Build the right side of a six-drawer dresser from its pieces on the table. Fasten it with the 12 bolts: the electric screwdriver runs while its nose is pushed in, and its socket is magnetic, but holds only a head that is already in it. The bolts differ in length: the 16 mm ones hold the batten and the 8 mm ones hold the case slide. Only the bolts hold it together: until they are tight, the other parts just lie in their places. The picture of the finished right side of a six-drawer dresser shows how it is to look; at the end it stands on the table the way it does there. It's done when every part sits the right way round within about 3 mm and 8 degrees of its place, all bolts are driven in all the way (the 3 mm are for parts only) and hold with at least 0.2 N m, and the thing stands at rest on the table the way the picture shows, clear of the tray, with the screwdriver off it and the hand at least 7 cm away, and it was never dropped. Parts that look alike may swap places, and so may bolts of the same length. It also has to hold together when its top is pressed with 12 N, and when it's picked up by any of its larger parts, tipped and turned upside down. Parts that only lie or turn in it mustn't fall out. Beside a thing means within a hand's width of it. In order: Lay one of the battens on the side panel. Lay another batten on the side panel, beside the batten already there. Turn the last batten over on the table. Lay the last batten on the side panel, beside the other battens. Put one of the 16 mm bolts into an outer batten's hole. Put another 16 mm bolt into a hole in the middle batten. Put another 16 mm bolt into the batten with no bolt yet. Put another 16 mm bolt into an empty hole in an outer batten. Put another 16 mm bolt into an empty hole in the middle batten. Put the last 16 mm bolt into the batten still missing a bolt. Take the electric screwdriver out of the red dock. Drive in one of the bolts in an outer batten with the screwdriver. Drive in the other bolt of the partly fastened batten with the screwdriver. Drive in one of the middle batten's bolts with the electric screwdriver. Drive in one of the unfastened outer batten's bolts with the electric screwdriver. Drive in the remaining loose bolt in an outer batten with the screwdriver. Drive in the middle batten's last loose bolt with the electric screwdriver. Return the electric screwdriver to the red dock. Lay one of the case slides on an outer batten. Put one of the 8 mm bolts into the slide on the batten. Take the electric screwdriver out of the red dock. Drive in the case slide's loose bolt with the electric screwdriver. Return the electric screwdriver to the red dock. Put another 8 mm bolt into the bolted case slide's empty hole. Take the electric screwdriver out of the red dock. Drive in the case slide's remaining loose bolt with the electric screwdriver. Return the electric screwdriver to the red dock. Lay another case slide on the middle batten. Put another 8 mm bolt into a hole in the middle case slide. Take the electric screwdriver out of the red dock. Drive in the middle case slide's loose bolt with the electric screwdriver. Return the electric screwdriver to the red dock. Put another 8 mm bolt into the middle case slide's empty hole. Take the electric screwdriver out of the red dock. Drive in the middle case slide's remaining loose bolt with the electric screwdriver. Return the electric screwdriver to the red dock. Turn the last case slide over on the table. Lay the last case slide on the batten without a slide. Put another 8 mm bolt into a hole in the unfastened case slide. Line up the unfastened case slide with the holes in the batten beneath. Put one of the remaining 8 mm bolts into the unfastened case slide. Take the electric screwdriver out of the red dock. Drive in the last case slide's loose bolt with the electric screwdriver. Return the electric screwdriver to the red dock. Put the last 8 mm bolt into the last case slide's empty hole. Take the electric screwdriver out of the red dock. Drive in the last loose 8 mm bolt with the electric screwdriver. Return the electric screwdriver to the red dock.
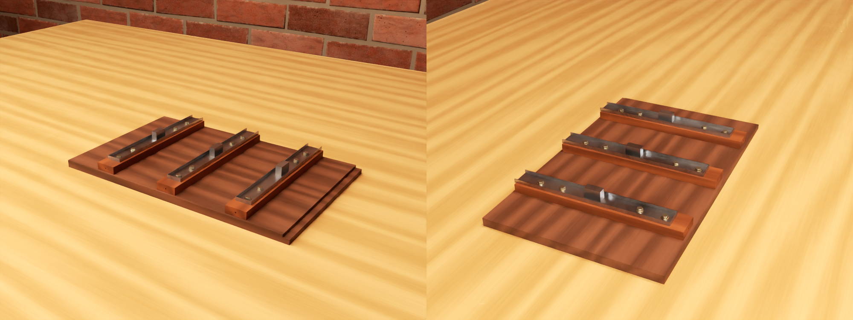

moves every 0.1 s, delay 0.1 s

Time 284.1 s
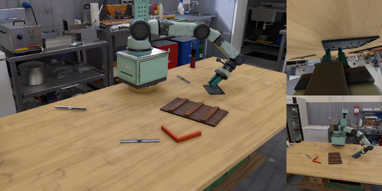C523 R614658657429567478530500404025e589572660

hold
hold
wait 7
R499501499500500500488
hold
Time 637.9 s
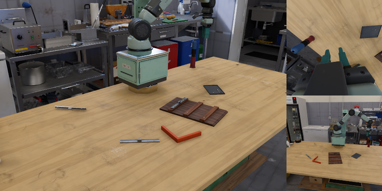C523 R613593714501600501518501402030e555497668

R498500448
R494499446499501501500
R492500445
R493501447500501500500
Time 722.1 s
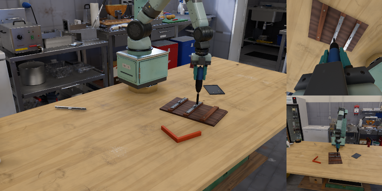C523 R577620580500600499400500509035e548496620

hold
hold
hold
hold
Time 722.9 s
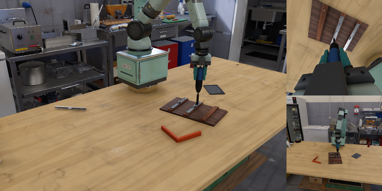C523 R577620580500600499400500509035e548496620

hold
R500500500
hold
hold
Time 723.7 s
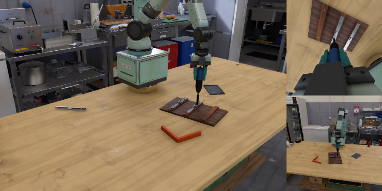C523 R577620580501600500400501509035e548496620

hold
hold
Re494499492
hold
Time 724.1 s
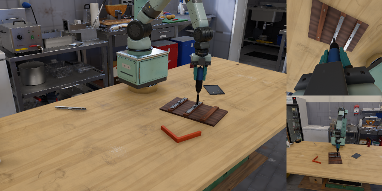C523 R577620580500600499400501509035e547496619

hold
hold
hold
hold
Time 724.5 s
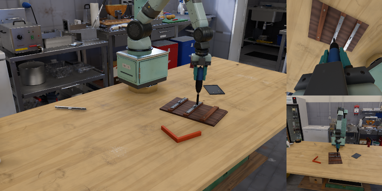C523 R577620580501600499400501509035e547495618

hold
hold
R501501500
R502502499501500501500
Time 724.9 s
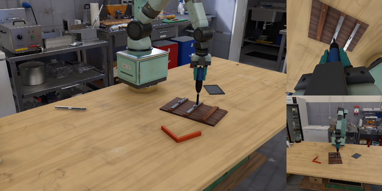C523 R577620580500600500400501509035e547496618

hold
R500502500
R500502501
hold
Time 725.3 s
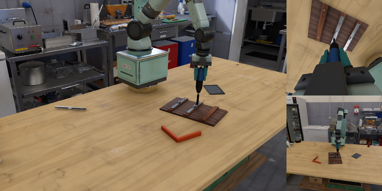C523 R577620580499600500400499509035e548496618

R500502501
hold
R500503500
hold
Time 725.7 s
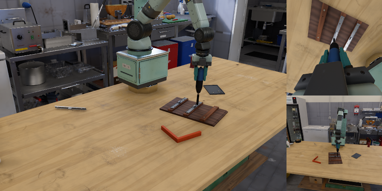C523 R577621580499600500400499509035e548496618

hold
hold
R500502501
hold
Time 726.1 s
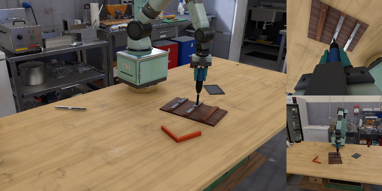C523 R577621580499600500400499509035e548496618

hold
hold
hold
R500503501
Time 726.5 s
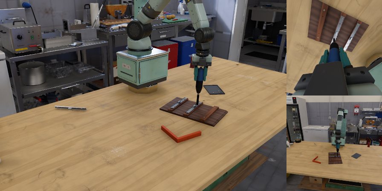C523 R577621580499600500400499509035e548496618

hold
hold
hold
hold
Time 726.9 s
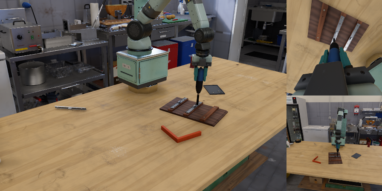C523 R577621580499600500400499509035e548497618

hold
hold
hold
R500503500
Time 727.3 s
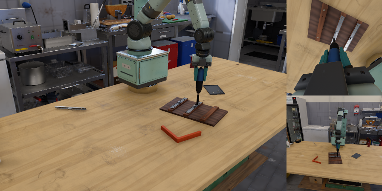C523 R577621580499600500400499509035e548497618

hold
hold
hold
hold
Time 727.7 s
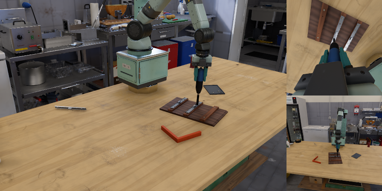C523 R577621580499600500400499509035e548497617

hold
hold
hold
R500503501
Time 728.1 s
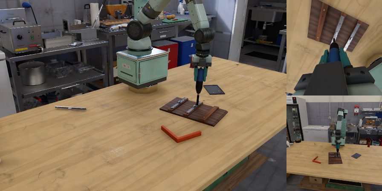C523 R577621580499600500400499509035e548497617

hold
hold
hold
hold
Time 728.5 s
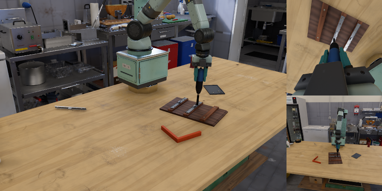C523 R577622580499600500400499508035e548497617

hold
hold
hold
R500501501
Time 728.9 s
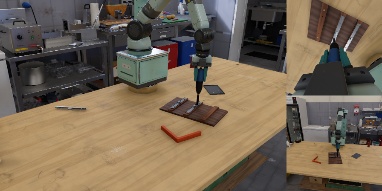C523 R577622580499600500400499509035e548497617

R500500504497500500500
R501500510493500501500
R502501517489500502500
R503503521486500503500
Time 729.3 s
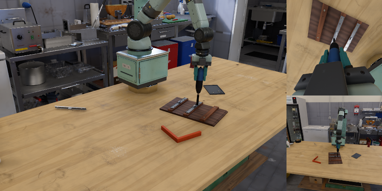C523 R578621583498600492400499509035e551495626

R503505523485500504500
R503506522485500503500
R503506519487500503500
R503503513492500502500
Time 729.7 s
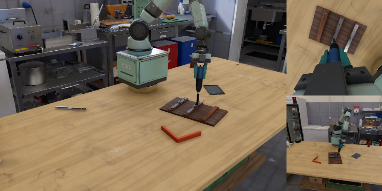C523 R579622591494594466400497509035e561500653

R501499507497500501500
R500496502500500500500
R500495500
hold
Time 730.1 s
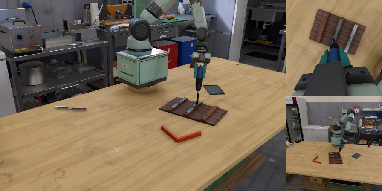C523 R580622594492592462401496509035e562501656

hold
hold
hold
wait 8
Re498498495
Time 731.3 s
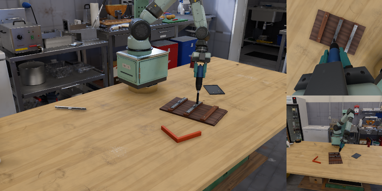C523 R580622594492592462401496509035e562501657

Re496496491
Re496495489
Re496495489
Re495495489
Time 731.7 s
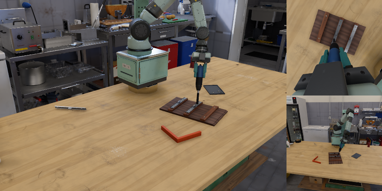C523 R580622594492592462401496509035e560499652

R500491500
R499481501
R501471508500498500500
R504463519501495500500
